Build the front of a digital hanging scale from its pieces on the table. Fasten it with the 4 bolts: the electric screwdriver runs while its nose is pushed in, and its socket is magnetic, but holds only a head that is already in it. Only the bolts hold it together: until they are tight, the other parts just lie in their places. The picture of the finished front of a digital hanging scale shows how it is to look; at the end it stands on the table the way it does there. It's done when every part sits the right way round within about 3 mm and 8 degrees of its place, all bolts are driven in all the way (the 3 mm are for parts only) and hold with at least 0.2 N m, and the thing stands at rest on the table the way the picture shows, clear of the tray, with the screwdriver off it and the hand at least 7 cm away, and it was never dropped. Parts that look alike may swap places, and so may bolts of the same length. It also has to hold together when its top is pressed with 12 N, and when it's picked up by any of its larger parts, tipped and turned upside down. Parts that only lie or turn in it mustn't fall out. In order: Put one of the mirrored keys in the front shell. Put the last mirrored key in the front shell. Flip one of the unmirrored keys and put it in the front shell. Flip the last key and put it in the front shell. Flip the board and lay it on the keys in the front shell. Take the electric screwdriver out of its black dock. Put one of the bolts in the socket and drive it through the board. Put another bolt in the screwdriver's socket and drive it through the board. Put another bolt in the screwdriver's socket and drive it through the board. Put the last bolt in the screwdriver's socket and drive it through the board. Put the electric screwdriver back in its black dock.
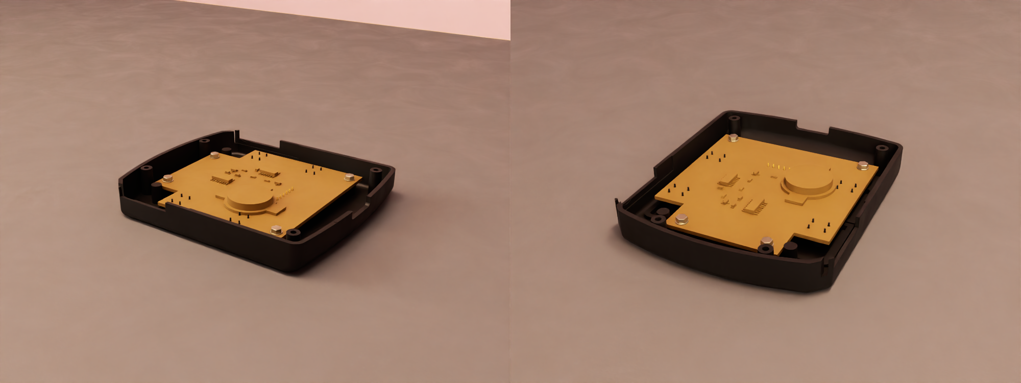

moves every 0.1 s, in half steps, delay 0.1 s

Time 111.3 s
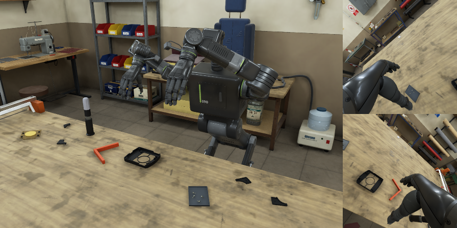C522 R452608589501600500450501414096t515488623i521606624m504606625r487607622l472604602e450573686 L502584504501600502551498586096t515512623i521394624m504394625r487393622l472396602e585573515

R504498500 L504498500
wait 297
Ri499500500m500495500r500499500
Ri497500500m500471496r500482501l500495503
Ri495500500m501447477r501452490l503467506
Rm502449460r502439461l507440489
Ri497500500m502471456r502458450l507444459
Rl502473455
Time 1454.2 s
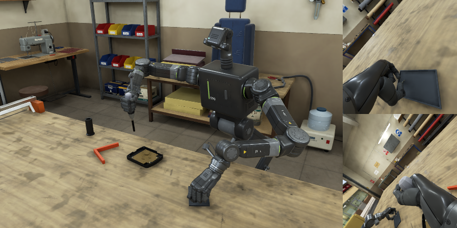C522 R457613561564500423423499436000t535564602i520537569m505536569r491531565l479530563e456600688 L522676467499600500585501552003t517466606i518440608m507457574r490460566l479461559e619635503

L499508508
L500504502
hold
Ri501509487r498511488
hold
Rm501508490 L502498502
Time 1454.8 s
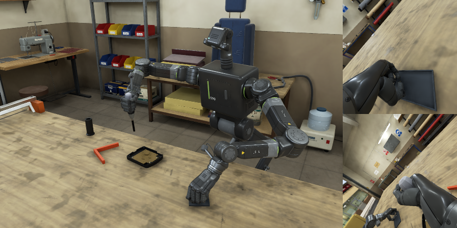C522 R457613560564500423423499436000t535564602i520537569m505536569r491531565l479530563e456600688 L521678469499600499585501553003t517466606i518440608m507457574r490460566l479461559e619636503

Rl498511483
hold
Ri501509488
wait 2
Rm500508491 L500500500
Rl499511483 L500502500
hold
L502502502
Rm499508491r499512487 L500502502
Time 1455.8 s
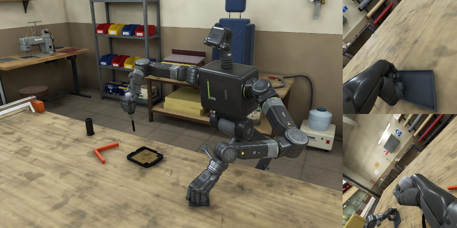C522 R457613561564500423423499436000t535564602i520537568m506535569r491531565l479530563e456600688 L521679469499600499585501553003t517466606i518440608m507457574r490460566l479461559e619637503

L500502500
L500502500
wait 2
L502498500
Lt500500501
Rm500508491 Li499499501
Rr499512488
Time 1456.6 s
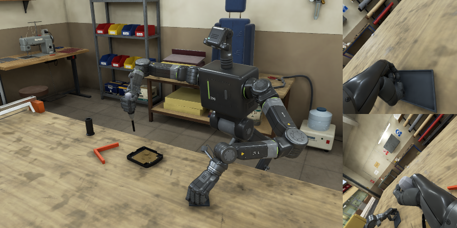C522 R457613561564500423423499436000t535564602i520537568m505535569r491531565l479530563e456600688 L521680469499600500585501553003t517466606i518440608m507457574r490460566l479461559e619637503

hold
Li500499500
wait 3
Lt500501500
L502500502i500501500
hold
Lt500497500i500504500
Rm501508491 L502502502t500496500i501505500
Rr498512488
Li500504500
Rm500508491 Lt500499500i500504500
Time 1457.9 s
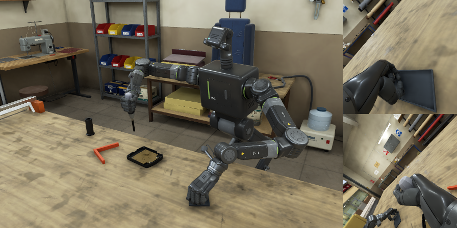C522 R457613561564500423423499436000t535564602i520537568m506535569r491531565l479530563e456600688 L521680469499600499585501553000t518462606i519445607m507457574r490460566l479461559e619637503

Lt500498500i500504500
Ri501509489 Lt500497501
Lt500497501
Lt500500499
Rt499502500 Lm500500498r500500498l500500498
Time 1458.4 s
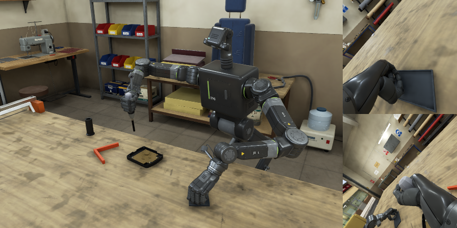C522 R457613561564500423423499436000t535564602i520537569m506535569r491531565l479530563e456600688 L521680469499600499585502553000t518460607i519447608m507457574r490460566l479461559e619637503

Lt500499499i500503499m500500497r500500497
Rt499503499l499511484 Ll500500498
Rt499502499m499508491 Lm500500497r500499498l500499498
hold
Lr500499499
Rr499512488
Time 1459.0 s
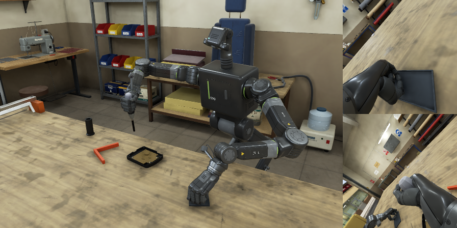C522 R457613561564500423423499436000t535564603i520537569m505536569r491531565l479530563e456600688 L521680469498600499585502553000t518461606i519448608m507457569r490459562l479460556e619637503

Lr500500499
hold
Rm500508491
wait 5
L502500502t500497499
L502496502i501503499m500500498r500500499l500500499
L502490502502504498500i501503498r500499498
Rm501508490 L502486504500514500500l500500498
Ri502509488 L502484504500528500500m500499499
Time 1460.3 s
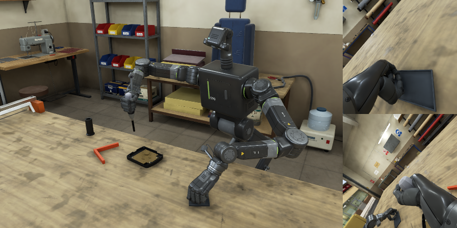C522 R457613560564500423423499436000t535564603i520537569m505536569r491531565l479530563e456600688 L521679469499600500586500551000t517461606i520448608m507457568r490459560l478460555e619637503

L504488504500544500500
L506492504500556500500
L506496504500562500500r500500499
Ri501509488m500508491 L506496504500564500500
L504496504500564498500
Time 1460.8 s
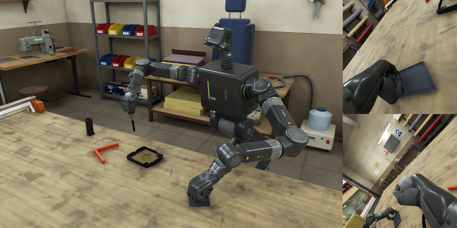C522 R457613561564500423423499436000t535564603i520537569m506535569r491531565l479530563e456600688 L521677470500600500599500514000t517461606i520448608m507456567r490458559l478460554e618635503

L504498504500564498500t501497499
L504498506500564500500
Rm499508491 L504496506500562500500
L506496506500564500500
L504496506498564498500t500498499m500500499
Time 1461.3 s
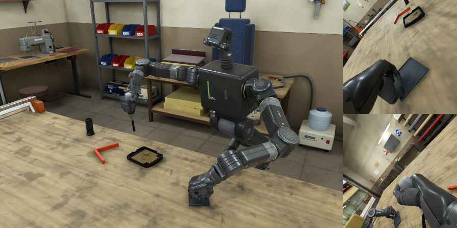C522 R457613560564500423423499436000t535564603i520537569m505536569r491531565l479530563e456600688 L522677471501600500592500462000t518461606i520448608m507456567r490458559l478460553e609635502

R502496502 L504498504498562498500
L504498504498560498500
L504500504500556500500
L504500506500548500500t500499499i500502498
L504506506500532500500t500499500i500501500
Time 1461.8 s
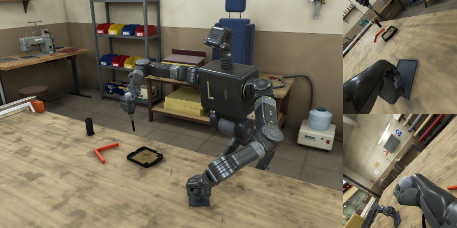C522 R457613561564500423423499436000t535564603i520537569m505536569r491531565l479530563e456600688 L522677472501600499563499423000t518461606i520448608m507456566r490458559l478460553e593631503

L502508504498516498500t500501500i500499500
L504508502t500502500i500498500
Rm500508491 Lt500503500i500497500
Lt500506500i499493500m500501504r500500502l500500502
L504496502t500503500m500501505l500501504
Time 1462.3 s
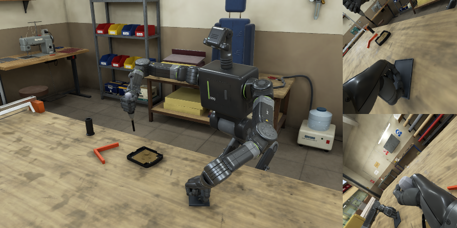C522 R457613561564500423423499436000t535564603i520537569m505536569r491531565l479530563e456600688 L522679473502600499554498416000t518463606i519445608m507456566r490458559l478460553e587630504

L504490502t500502500m499500506
L504484502m499500504r500500502l501501504
L502480502m500500503l501500502
L502482502r500500502l500500502
Lm500500501r500500502l500500501
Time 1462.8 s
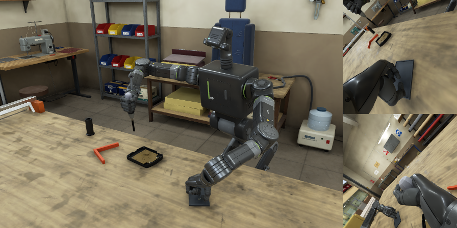C522 R457613561564500423423499436000t535564603i520537569m505536569r491531565l479530563e456600688 L523677473502600498555498416003t518466606i518440608m506457573r490458562l479461559e588629503

Rm501508490 L502494500
Lr500500502
Lr500501501
Lr500501501
Ri501509488 Lr500501501
Rm500508491
hold
hold
Rr498511487
Rm499508491
hold
hold
hold
hold
hold
Rr499512488
hold
hold
hold
Rm500508490
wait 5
Rm501508491
hold
L502496502500498500500
L502494502502492500500
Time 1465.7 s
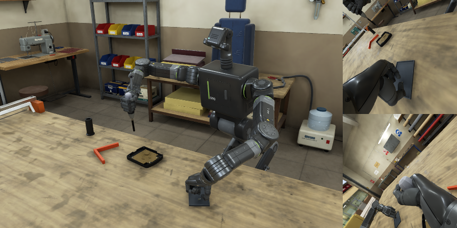C522 R457613561564500423423499436000t535564603i520537569m506536569r491531565l479530563e456600688 L523676473502600498555498416003t518466606i518440608m506457574r490460566l479461560e588629503

L502492500502482500500
L502490498504470498500e530502494
Rm500508491 L502490500504458498500
L502492500506448496500
L502494500508440497500
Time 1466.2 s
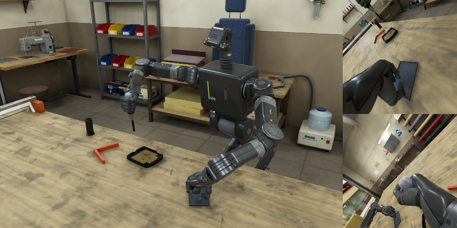C522 R457613561564500423423499436000t535564603i520537569m506536569r491531565l479530563e456600688 L523674473503600501569499428003t518466606i518440608m506457574r490460566l479461560e594630502

Rm499508491 L502494500508438499500
L502494500508436499500
L504496500508436499500
L504496500508436499500
L504496500508436501500e556500502
